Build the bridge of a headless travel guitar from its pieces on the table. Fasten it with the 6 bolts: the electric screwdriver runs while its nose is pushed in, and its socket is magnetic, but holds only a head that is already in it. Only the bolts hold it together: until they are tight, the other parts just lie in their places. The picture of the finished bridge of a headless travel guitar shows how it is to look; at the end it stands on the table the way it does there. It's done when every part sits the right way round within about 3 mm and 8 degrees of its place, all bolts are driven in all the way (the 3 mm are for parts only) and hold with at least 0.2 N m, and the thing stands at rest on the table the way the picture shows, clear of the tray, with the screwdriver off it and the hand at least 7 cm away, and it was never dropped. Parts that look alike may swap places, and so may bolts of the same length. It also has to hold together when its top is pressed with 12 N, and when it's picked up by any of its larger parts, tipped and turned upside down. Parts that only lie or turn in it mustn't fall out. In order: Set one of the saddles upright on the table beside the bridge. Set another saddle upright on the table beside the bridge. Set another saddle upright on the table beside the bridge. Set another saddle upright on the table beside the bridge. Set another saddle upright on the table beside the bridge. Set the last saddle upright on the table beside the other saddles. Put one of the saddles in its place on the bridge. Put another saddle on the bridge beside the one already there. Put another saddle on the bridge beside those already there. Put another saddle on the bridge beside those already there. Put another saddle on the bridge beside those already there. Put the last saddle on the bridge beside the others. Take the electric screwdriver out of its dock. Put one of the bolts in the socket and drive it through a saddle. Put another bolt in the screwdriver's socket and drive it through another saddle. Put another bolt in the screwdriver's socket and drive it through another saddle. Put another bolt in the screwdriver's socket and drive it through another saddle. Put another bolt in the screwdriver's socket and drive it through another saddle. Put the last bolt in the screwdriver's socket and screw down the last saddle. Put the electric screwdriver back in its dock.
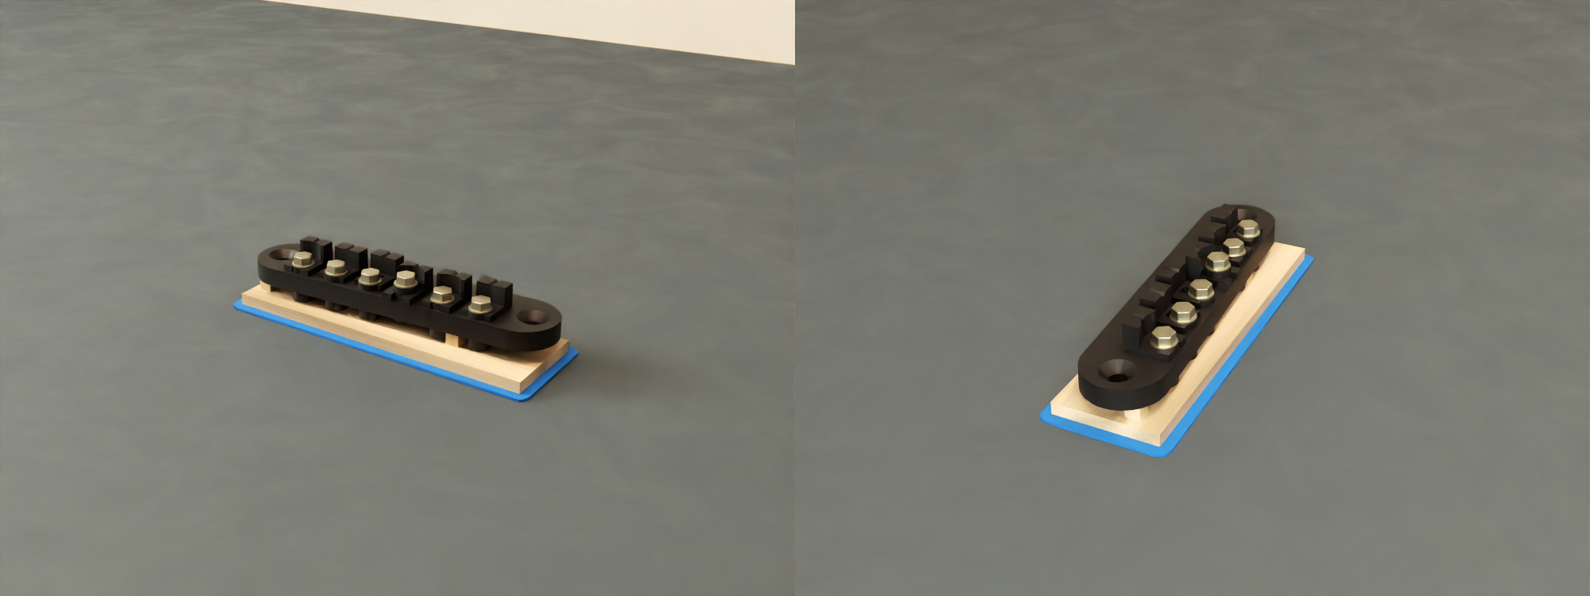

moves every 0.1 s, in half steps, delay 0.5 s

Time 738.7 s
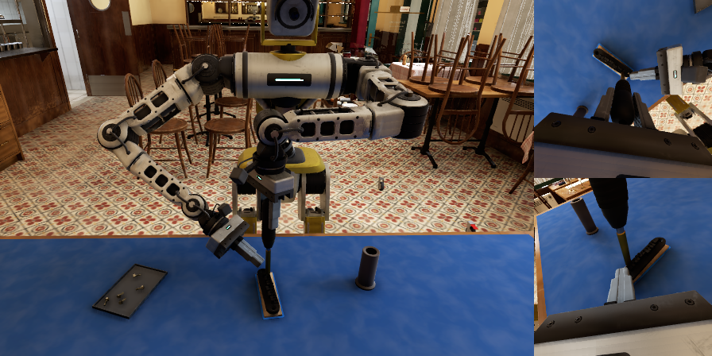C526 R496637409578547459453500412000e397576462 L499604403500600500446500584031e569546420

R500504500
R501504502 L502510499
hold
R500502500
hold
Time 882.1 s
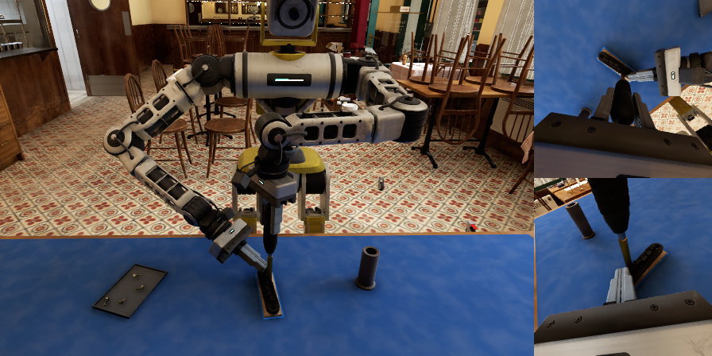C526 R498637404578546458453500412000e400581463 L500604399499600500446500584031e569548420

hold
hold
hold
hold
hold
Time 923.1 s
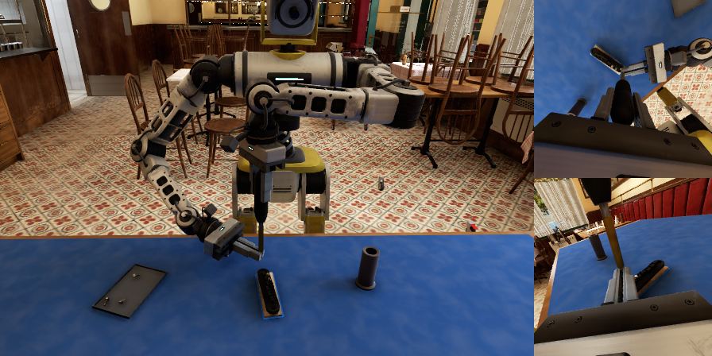C526 R495630408587513453453500412004e407595486 L494590408500600500446500584031e565541420

hold
hold
hold
hold
hold
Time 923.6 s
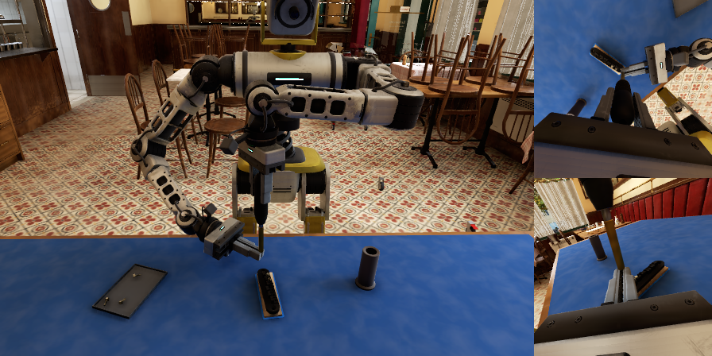C526 R495630408587513453453500412004e407595487 L494591408500600500446500584031e565542420

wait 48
R500498500499500498514
R500498500499500498505
R500500500500500500497
R501502502501500502497 L502500499
R498502501501500502497
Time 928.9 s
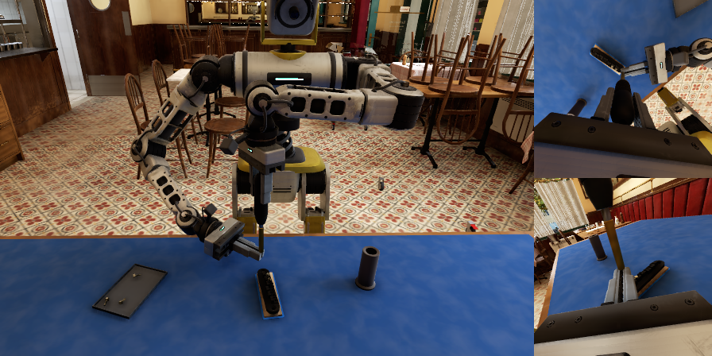C526 R496630408587513453453500412004e407595486 L494591408500600500446500584031e565542420

L500498500
R500500500500500500497
L500496500
L500492500
L504488498
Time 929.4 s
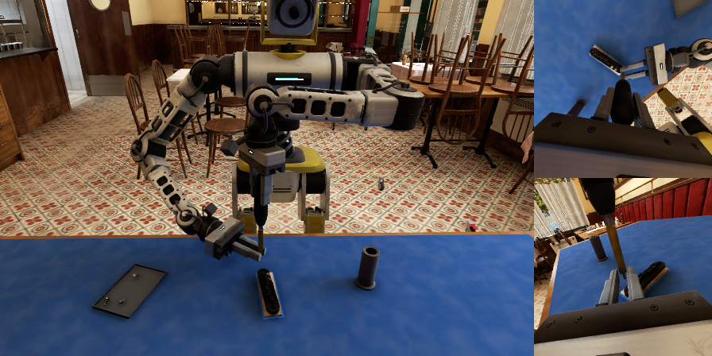C526 R496630408588512453453500412011e407595486 L494592408499600500446500584031e565542420

L506486495
L514490487
L520496476
R496508502502500504500 L523506463
R496508502503500505500 L517514455
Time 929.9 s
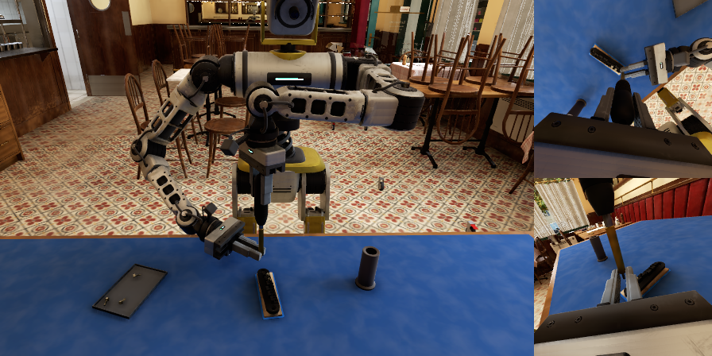C526 R496629408588512453453500412011e407595486 L494591408500600500446500584031e565542420

R493510499504500509500 L514520458
R490514498508500514500 L512524464
R488518499510500517500 L507524477
R488520497511500519500 L502522490
R488520497510498522500 L499518498
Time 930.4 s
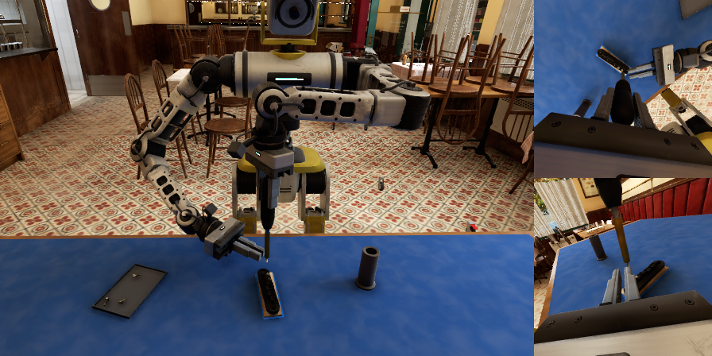C526 R495630408587514453453500412007e407594486 L498591402499600500446500584031e568542420

R488520497510498522500 L500512500
R490520498511500519500 L500506500
R488518499509500516500
R488514499506500513500
R493508499504500509500
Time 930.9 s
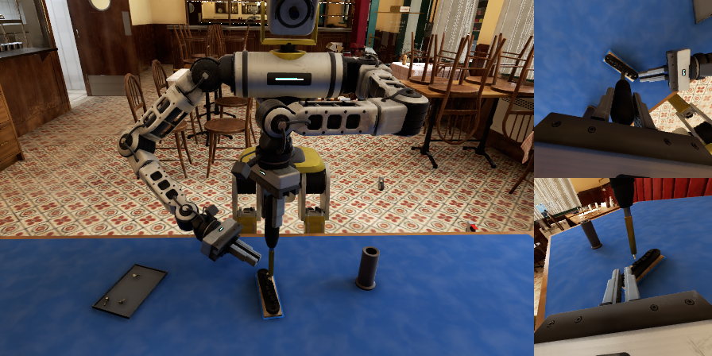C526 R493635407584530455453501412007e401588480 L500598395499600500446500584031e568545420

R497504499
hold
hold
hold
hold
